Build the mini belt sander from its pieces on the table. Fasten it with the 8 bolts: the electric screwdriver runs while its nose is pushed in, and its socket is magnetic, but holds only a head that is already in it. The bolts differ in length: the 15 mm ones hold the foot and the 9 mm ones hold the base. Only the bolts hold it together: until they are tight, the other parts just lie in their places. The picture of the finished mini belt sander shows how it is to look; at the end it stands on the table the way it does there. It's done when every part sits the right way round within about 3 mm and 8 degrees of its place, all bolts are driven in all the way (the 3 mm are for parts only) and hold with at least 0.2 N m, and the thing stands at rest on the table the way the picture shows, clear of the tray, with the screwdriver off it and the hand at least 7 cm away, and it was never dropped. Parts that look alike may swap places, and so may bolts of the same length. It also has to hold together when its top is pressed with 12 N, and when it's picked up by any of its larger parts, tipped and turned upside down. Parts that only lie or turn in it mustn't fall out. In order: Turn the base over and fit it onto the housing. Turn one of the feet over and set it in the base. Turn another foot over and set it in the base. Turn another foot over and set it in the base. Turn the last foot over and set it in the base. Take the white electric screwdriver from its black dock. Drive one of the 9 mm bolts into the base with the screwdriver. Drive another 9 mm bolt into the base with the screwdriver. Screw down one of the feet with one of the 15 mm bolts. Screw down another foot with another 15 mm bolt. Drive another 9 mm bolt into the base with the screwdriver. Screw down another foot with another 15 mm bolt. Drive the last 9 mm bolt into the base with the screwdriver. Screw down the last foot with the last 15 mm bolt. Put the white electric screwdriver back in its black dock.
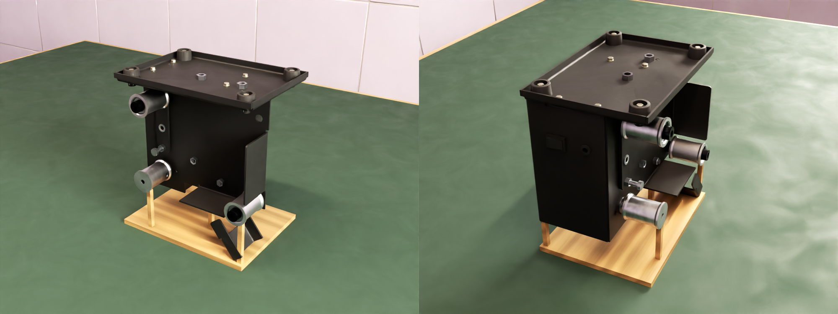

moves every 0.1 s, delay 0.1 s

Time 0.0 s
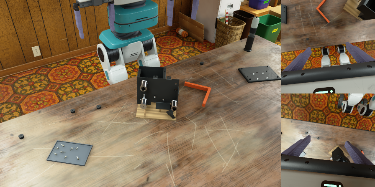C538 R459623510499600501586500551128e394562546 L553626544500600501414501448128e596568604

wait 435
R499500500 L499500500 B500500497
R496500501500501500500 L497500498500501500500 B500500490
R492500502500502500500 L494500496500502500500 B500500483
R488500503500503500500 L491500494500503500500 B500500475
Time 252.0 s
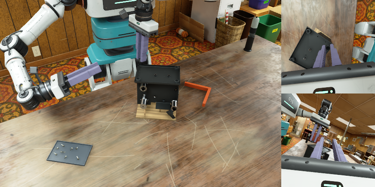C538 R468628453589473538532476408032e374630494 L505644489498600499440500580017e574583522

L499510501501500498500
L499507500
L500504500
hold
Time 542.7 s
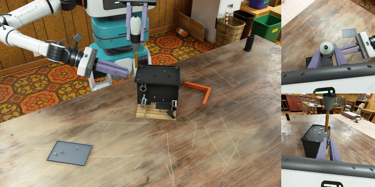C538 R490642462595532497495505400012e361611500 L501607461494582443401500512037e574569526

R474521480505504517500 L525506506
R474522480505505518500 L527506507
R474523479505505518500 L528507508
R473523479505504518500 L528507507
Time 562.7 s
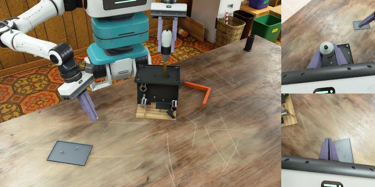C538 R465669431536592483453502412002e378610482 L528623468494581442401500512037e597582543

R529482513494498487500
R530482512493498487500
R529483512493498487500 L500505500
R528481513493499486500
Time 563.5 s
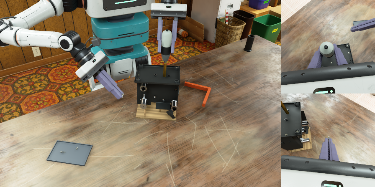C538 R490652442569565469458501409002e373611487 L528623467494582442401500512037e597583543

R525481511493498488500 L500505500
R524481509494499489500
R519483508495499491500
R514487506497499493500
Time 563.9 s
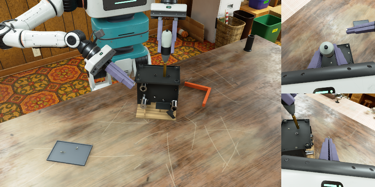C538 R500644447579550465460500408002e374615487 L528623468494581442401500512037e597583543

R509490504498499495500e502500499
R505494502
R502496500
L500505500
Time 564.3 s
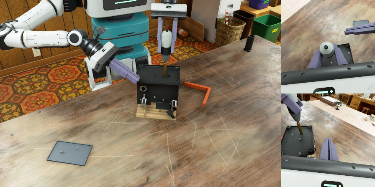C538 R502640448582546465461500408002e374615486 L528623468494581442401500512037e597583543

hold
hold
hold
hold
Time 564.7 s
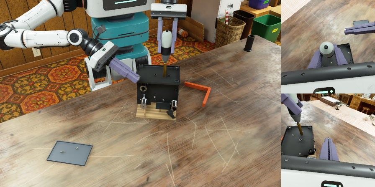C538 R503640448582546465461500408002e374615486 L529623467494581442401500510037e597583543

hold
hold
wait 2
L500504500
L500502500
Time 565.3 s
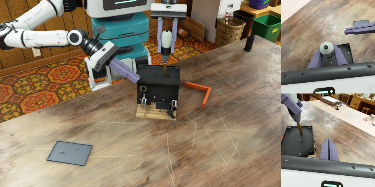C538 R503640448582546465461500408002e374615486 L528623467494581442401500511037e597583543

L500498500
L500495500
L501491500
L500485500
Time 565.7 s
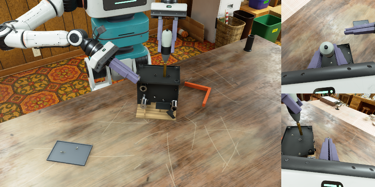C538 R503640448582546465461500408002e374615486 L528622467493582443401500512037e597582543

L500487501
hold
hold
hold
hold
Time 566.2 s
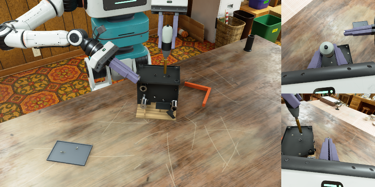C538 R503640448582546465461500408002e374614486 L529618467494582443401500512037e597580543

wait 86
L499497500
L498495499500501500500
L494491495500503500500
L489487491499504500500
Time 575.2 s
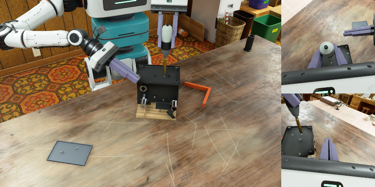C538 R503640448582546465461500408002e374615486 L528616466492582443401500514037e596580542

L481484485499507500500e488491488
L475482480500510500500
L469480475500513500500
L464479472499514500500
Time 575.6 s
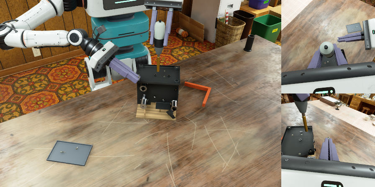C538 R503640448582546465461500408002e374614486 L519610459486582445403500525037e591577537

L465481472499514500500
L469485475499513500500
L476490480499510501500
L483494485499507501500
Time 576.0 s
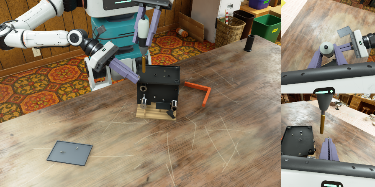C538 R503640448582546465461500408002e374614486 L503603446474582449411500546037e576575525

L490498491499504500500
L496500496499502500500
L499501499
hold
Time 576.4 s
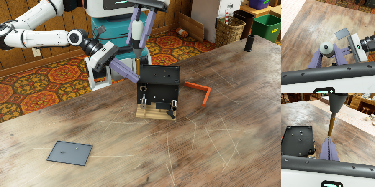C538 R503640448582546465461500408002e374614486 L500603444471581450413500550037e573576524

hold
hold
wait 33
L500502500e501498502
L501505500
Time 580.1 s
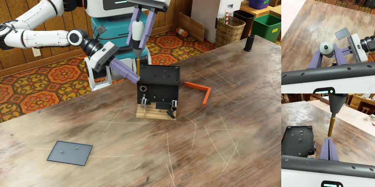C538 R503640448582546465461500408002e374614486 L500603444471581449413500550037e573576524

R500499500 L501504500
L501501500
L501501501
hold
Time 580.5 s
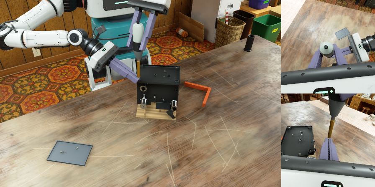C538 R502640448582546465461500408002e374614486 L501605444471581449413500550037e574576524

hold
L499500500
L500500500
hold
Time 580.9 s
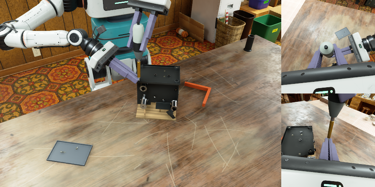C538 R502640448582546465461500408002e374614486 L501606444471581449413500550037e574576524

L501500500
L500500501
hold
hold
